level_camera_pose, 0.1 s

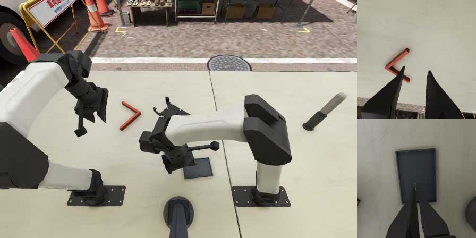R 60 587 250, 25 97 2, 23 -4 -97, 6. L -302 480 373, 1 97 25, -100 1 0, 40. Camera 639, 0 78 62, 100 0 0
R515647313525597502523496403006 L424620343501597525400501500040

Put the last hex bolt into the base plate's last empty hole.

R512637316513599494518492402000 L424620343501597525400501501040
